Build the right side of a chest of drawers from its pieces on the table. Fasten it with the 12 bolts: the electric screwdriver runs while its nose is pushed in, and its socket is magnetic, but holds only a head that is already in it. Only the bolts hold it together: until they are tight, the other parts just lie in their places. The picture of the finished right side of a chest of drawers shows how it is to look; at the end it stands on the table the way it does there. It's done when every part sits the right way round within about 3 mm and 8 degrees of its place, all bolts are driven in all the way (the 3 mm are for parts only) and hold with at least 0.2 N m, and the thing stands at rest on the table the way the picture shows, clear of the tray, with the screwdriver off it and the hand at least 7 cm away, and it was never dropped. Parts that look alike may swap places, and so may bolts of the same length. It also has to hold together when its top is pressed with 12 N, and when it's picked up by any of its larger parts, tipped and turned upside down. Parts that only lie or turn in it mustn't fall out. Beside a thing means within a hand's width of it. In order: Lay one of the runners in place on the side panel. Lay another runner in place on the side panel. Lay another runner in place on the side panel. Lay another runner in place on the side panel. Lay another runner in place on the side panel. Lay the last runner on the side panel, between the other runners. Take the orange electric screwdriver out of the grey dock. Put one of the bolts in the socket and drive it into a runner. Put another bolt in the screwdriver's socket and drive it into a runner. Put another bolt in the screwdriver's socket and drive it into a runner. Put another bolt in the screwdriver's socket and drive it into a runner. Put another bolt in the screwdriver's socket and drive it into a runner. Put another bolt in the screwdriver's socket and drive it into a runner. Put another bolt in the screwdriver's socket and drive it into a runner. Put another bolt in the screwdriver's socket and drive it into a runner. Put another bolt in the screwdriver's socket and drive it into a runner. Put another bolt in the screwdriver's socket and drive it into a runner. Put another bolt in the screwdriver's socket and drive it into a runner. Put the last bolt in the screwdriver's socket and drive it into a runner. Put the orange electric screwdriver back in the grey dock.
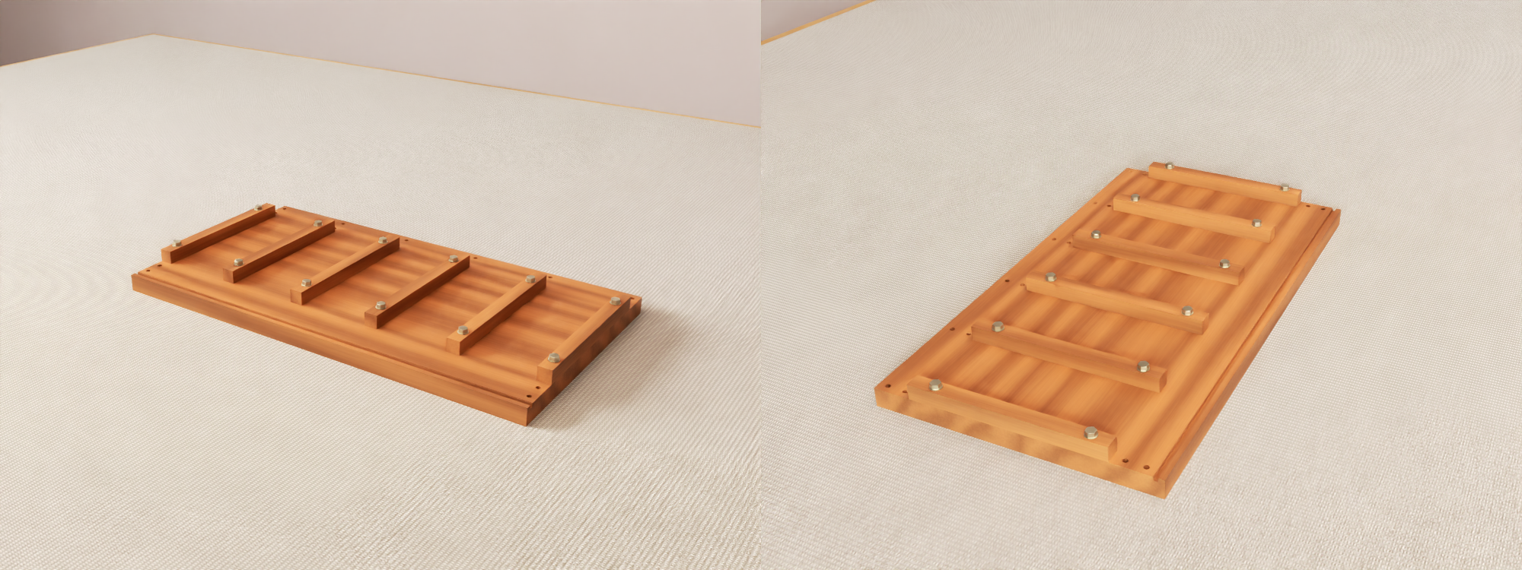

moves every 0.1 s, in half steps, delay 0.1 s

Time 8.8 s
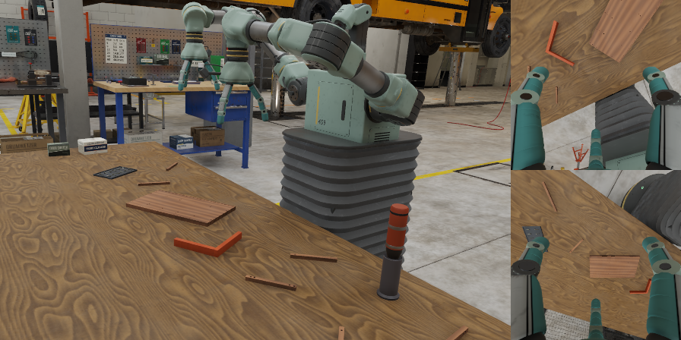C515 R444536644500600500554500416142t500418647i571541647m429541647e495476694 L485548549500600500446500584142t500582647i571459647m429459647e538499503

R504496500 L504498500
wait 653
L502498498t500492500i493504500m507504500
L504500496t500488500i489506500m511506500
L505508484500504500500t500489500i490506500m510506500
L511520469500510500500t500491500i491505500m509505500
L515538445500516500500t500494500i490506500m510506500
L521556424500522500500t500495500i490506500m510506500
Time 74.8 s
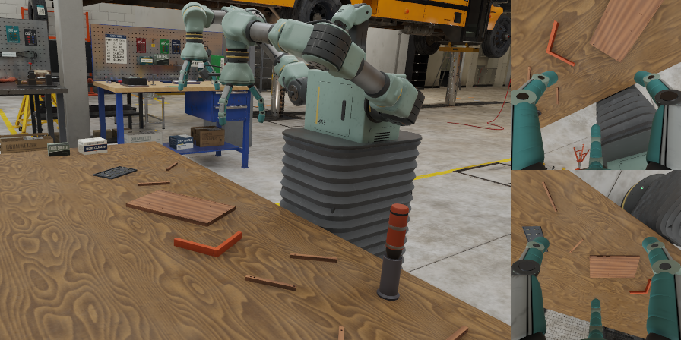C515 R444536644500600500554500416142t500418647i571541647m429541647e495476694 L485549547500600500447500585121t500569647i559466647m441466647e539499502

L526572406500528502500t500495500i491505500m509505500
L531580394500532500500t500493500i490506500m510506500
L534586389500532500500t500492500i490506500m510506500
L532586386500534500500t500492499i490506499m510506499
R502498500 L532588386500534500500t500492499i490506494m510506494
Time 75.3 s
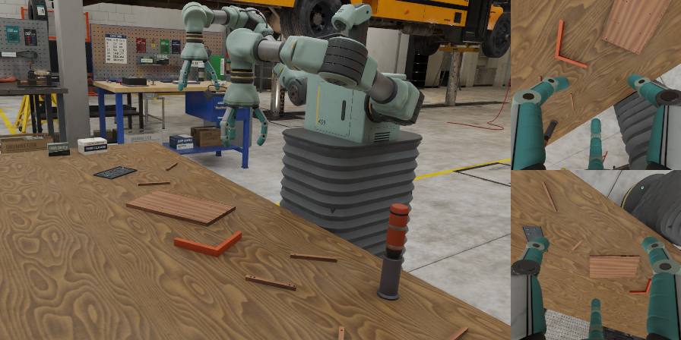C515 R444536644500600500554500416142t500418647i571541647m429541647e495476694 L490562530500600500463500593091t500559647i544475647m456475647e547507489

L532586386500534500500t500491500i490506490m510506490
L532586386500534500500t500491500i489506487m511506487
L532586386500534500500t500488495i490506491m510506491
L534586387500534500500t500488491i490505495m510505495
L532584386500532502500t500488489i491505499m509505499
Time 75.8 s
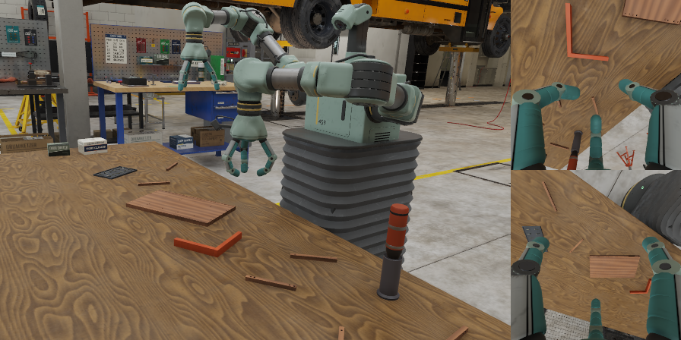C515 R444536644500600500554500416142t500418647i571541647m429541647e495476694 L495580508500600501485499599056t500544645i528484634m472484634e559517477

L532584386500532502500t500488491i495503500m505503500
L530584386500532502500t500491495i497502500m503502500
L530584386500534500500t500493498
L530586386498534500500t500495499
L530584388498534500500t500495500
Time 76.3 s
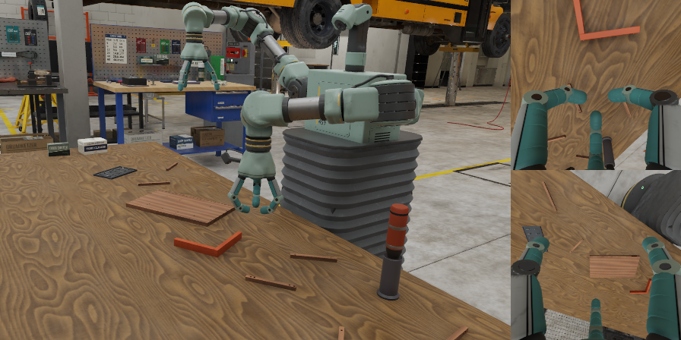C515 R444536644500600500554500416142t500418647i571541647m429541647e495476694 L500595488500600501505499600033t500528633i520489633m480489633e569526470

L530584390498534500500t500502499i496502498m504502498
L529576400500530502500t500498500i499500500m501500500
L525566416500526502500
L519546439500518502500
L511528463i501500500m499500500
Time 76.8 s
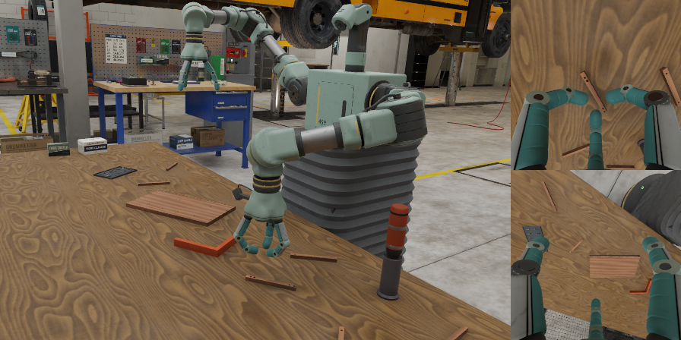C515 R444536644500600500554500416142t500418647i571541647m429541647e495476694 L506613465500600501529499596028t500523633i518489632m482489632e574535468

L508512481498506500500i501500500m499500500
hold
L502500498
hold
hold
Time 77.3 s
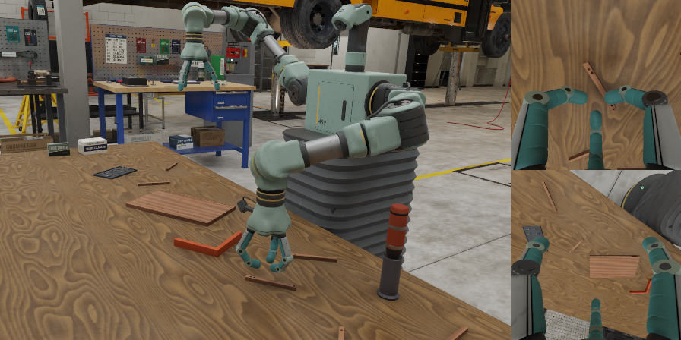C515 R444536644500600500554500416142t500418647i571541647m429541647e495476694 L507617460500600501534499594028t500522633i519489633m481489633e575537468

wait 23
L502498502
L500500502
L494508505
L483520511
L475532516
L468542521
L470544519
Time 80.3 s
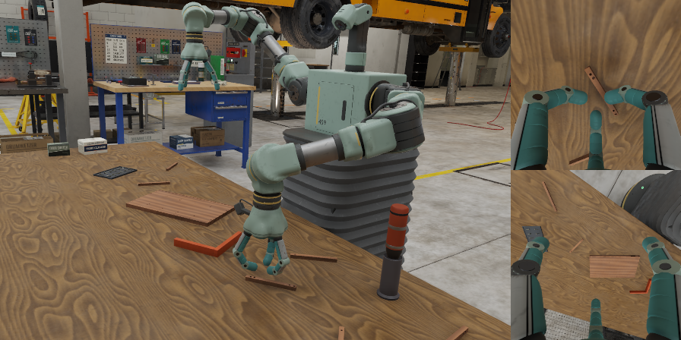C515 R444536644500600500554500416142t500418647i571541647m429541647e495476694 L505619461500600501534499594028t500522633i519489633m481489633e572539469

L479540514
L489532509
L496524504
L500516502
L502508500
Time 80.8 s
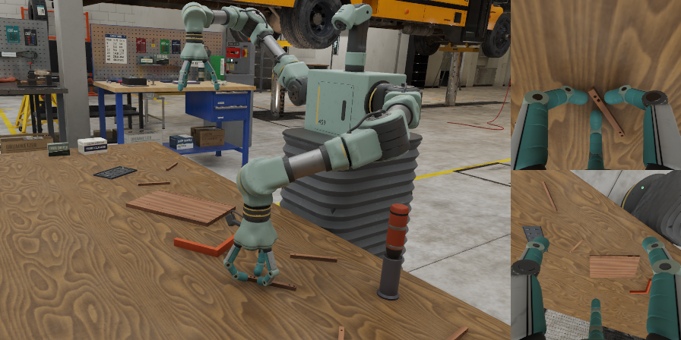C515 R444536644500600500554500416142t500418647i571541647m429541647e495476694 L501627464500600501534499594028t500522633i519489633m481489633e567544471

hold
hold
Lt500495500i496503500m504503500
hold
Lt500495500i496502500m504502500
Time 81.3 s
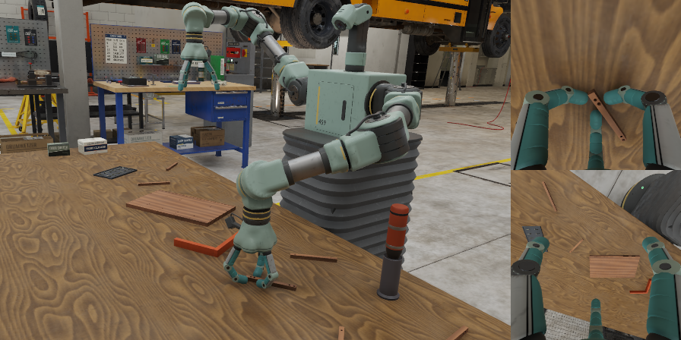C515 R444536644500600500554500416142t500418647i571541647m429541647e495476694 L500629464500600501534500594024t500520633i517490633m482490633e567545472

Lt500496500i495502500m505502500
Lt500496500i495502500m505502500
Lt500496500i496502500m504502500
Lt500501500i496503500m500501500
L502500500i495503500
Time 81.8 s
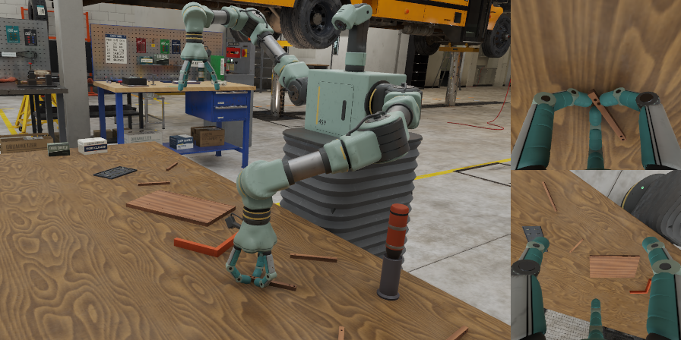C515 R444536644500600500554500416142t500418647i571541647m429541647e495476694 L500628464500600501534500594013t500515633i512492633m488492633e567545471

Li498502499
Lt500495497i498502497m505503497
Lt500491496i495504495m509505494
Lt500490494i492506493m511507492
Lt500491495m508506494
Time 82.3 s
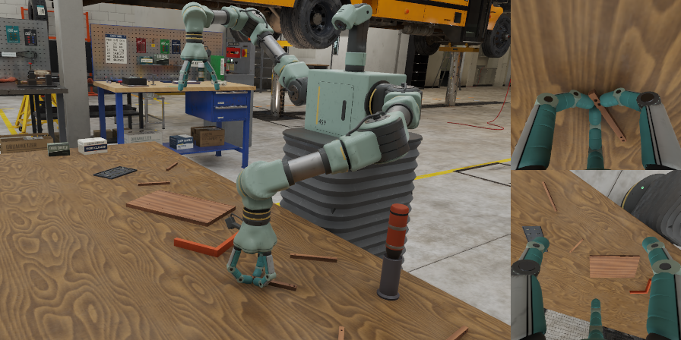C515 R444536644500600500554500416142t500418647i571541647m429541647e495476694 L500629464500600501534499594008t500514632i508493632m492493631e567545472

Lm505507496
Lt500492496i494507494
Lm503507496
Li494508494
hold
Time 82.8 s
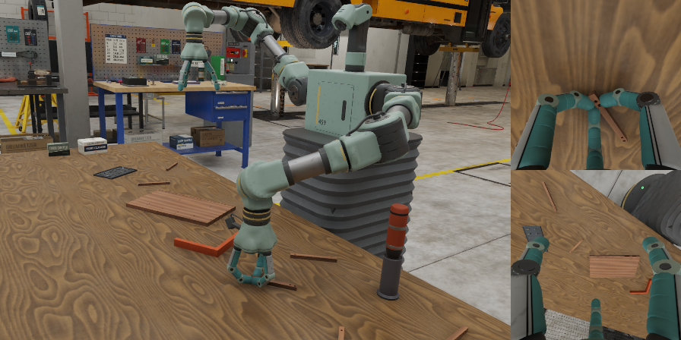C515 R444536644500600500554500416142t500418647i571541647m429541647e495476694 L500629464500600501534500594006t500514632i507494631m494493630e567545472

Lm503508496
Lt500492495
Li495508494
hold
Lm502508496
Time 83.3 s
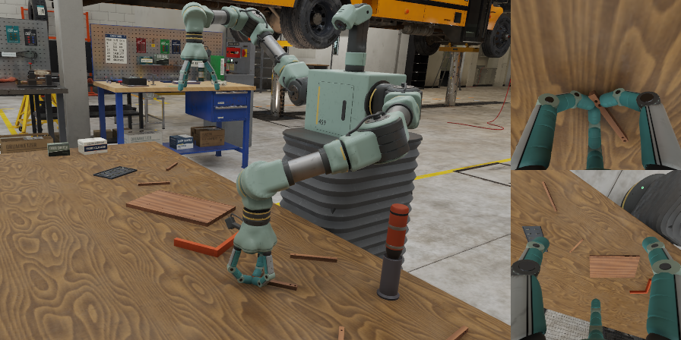C515 R444536644500600500554500416142t500418647i571541647m429541647e495476694 L500629464500600501534500594006t500514632i507494631m494494631e567545472

hold
Li495509494m502508497
hold
Lt500491495
hold
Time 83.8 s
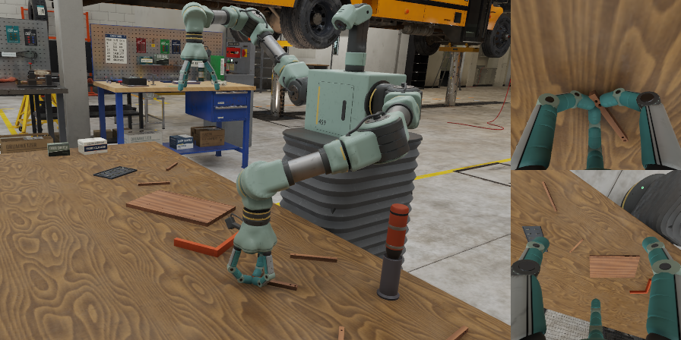C515 R444536644500600500554500416142t500418647i571541647m429541647e495476694 L500629464500600501534500594006t500514632i507494631m493494631e567545472

Li496509494m501508497
hold
hold
Lt500491494
hold
hold
Lm500508497
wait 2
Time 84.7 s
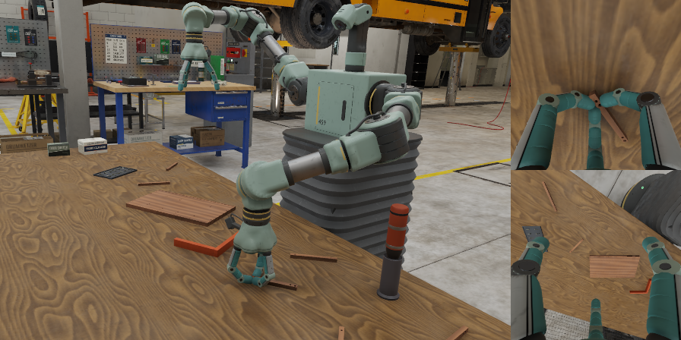C515 R444536644500600500554500416142t500418647i571541647m429541647e495476694 L500629464500600501534500594006t500515632i507494631m493494631e567545472

Li497509495
Lm500508498
hold
hold
hold
hold
hold
hold
hold
hold
hold
hold
hold
Lt500490494
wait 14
Lt500490493
hold
hold
hold
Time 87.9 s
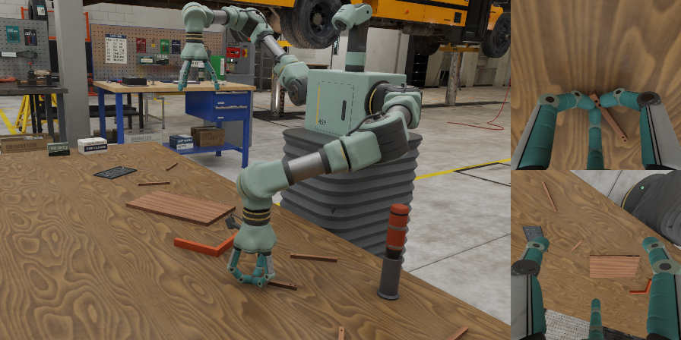C515 R444536644500600500554500416142t500418647i571541647m429541647e495476694 L500629464500600501534500594006t500514632i507494631m493494631e567545472

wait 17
Re503488488
Re508478481
Rt500503500i497499500m503499500e514470475
R506498499t500512500i490494500m510494500 L502494500
R510498499498496500500i490494500m510494500 L502490500
R524504498494488497500t500510499i491495499m509495499 L504474502
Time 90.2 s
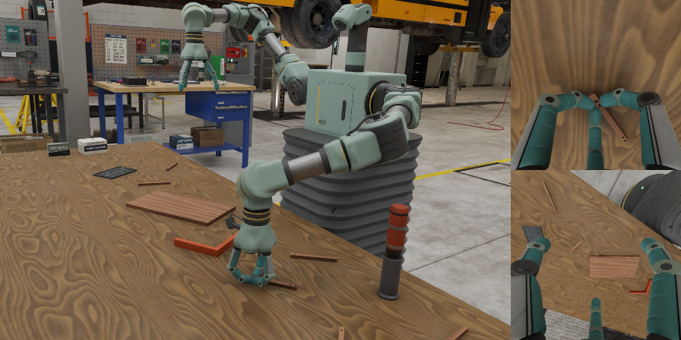C515 R444536644500600500554500416139t500423647i567539647m433539647e497473692 L500629464500600501534500594006t500514632i507494631m493494631e567545472

R539510495488476495500t500507499i491495499m509495499 L506454505502496500500
R565522492481458492500t500506500i490495500m510495500 L511432515506486503500
R587530488473444490500t500505500i490494500m510494500 L519418532510472505500
R604536483467432491500t500506500i489494500m511494500 L533422559519448508500
R612538480463428491500t500507500i490494500m510494500 L545434584529424509500
